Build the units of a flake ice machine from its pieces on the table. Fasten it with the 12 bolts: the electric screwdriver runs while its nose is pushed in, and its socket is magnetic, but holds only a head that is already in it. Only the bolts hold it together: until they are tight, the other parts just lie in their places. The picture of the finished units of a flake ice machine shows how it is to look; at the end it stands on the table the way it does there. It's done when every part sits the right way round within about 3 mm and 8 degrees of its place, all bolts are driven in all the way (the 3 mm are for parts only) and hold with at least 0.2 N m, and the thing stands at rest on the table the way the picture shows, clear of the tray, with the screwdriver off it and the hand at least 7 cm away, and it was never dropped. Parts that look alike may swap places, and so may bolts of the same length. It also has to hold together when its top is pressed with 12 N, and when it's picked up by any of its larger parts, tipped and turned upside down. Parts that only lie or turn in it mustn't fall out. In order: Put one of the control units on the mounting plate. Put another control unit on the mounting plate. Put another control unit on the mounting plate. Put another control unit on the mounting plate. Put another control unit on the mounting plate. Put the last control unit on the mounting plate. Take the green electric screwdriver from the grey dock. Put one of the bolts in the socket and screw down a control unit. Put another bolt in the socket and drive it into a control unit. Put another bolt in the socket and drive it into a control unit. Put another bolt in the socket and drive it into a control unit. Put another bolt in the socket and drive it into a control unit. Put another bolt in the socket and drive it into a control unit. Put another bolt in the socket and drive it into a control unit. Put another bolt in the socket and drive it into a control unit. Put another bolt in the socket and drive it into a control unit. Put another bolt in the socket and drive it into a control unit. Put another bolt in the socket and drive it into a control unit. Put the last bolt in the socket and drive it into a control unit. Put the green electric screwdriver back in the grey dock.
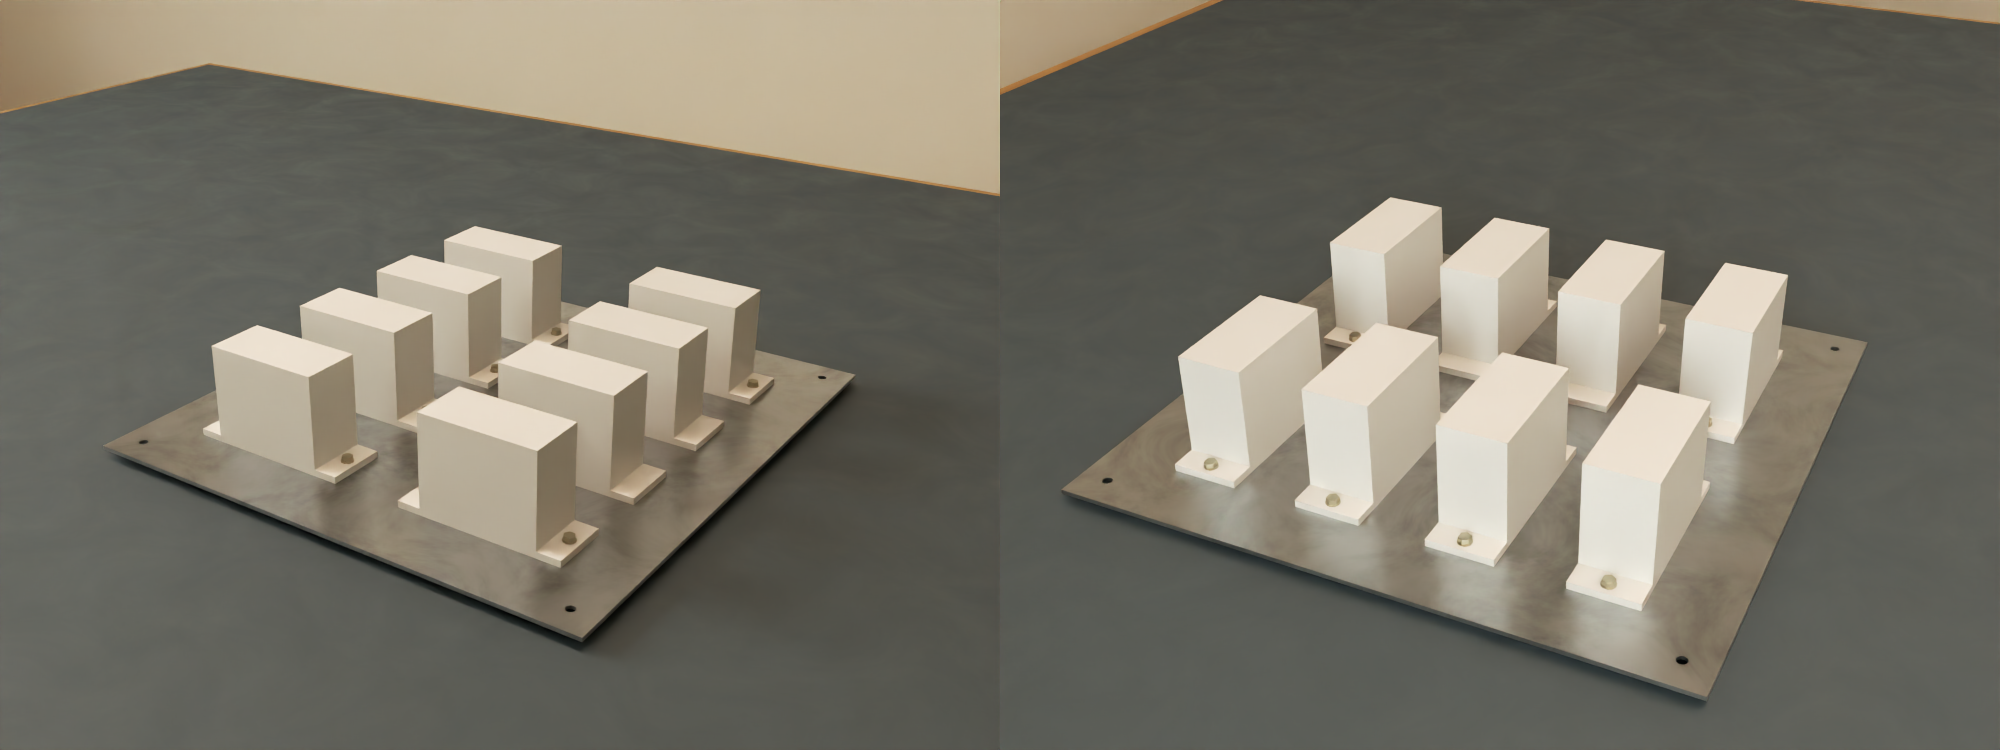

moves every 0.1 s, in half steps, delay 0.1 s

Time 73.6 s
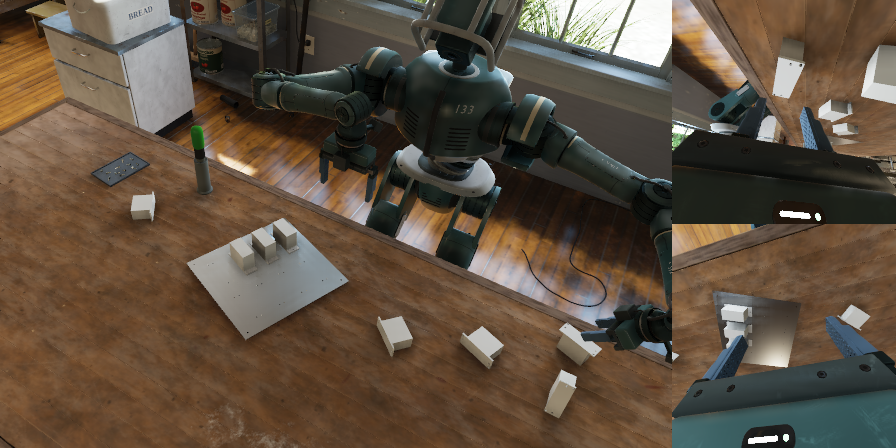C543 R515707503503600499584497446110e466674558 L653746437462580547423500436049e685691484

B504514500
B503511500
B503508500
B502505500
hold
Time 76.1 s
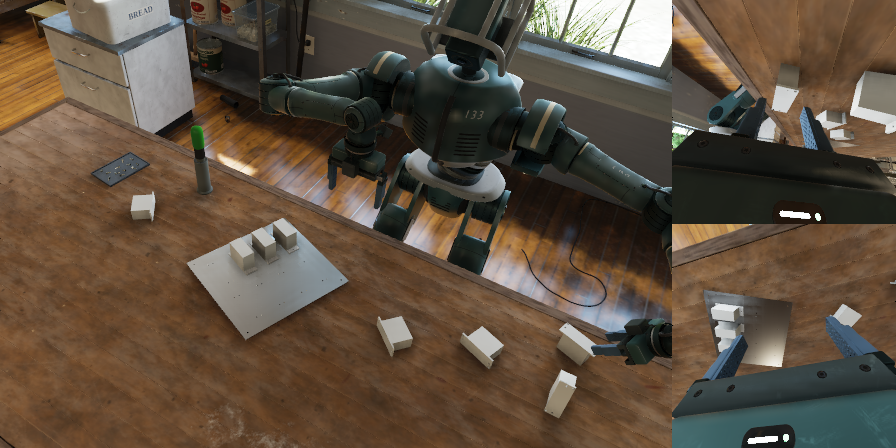C543 R520707498503600499584497446110e471674552 L658750432462580547423500436049e690692478

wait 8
L498508501
L496518505500498500500
L492534511
L490550515
L485554518
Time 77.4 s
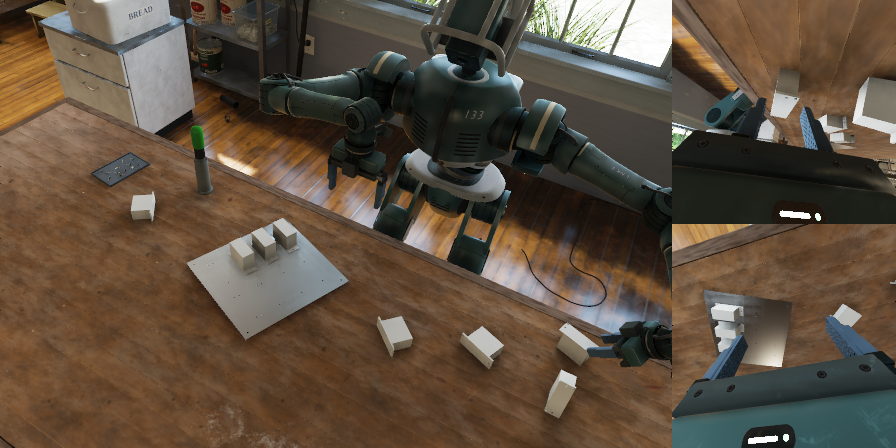C543 R520707498503600499584497446110e471674552 L657755434461580546423500436049e690692478

L485546518
L487536518
L488528516
L491520512
L494512506
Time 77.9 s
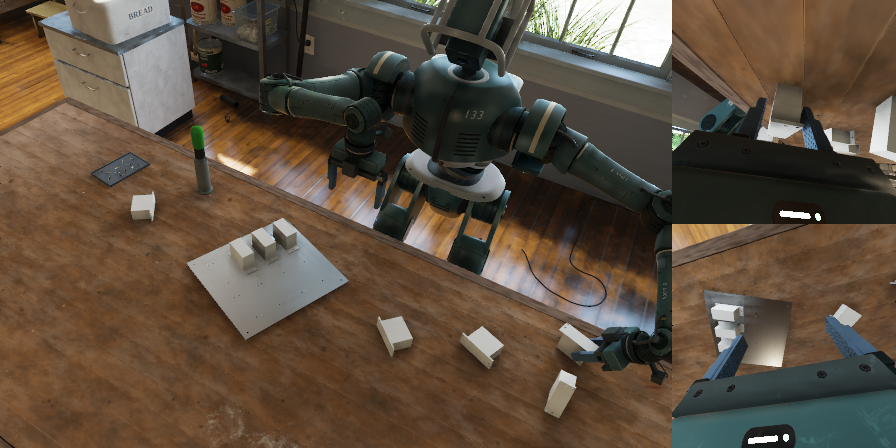C543 R520707498503600499584497446110e471674552 L653766438461580547423500436049e691694479

L497506504
hold
L500500500
hold
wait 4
L500500500500500500460
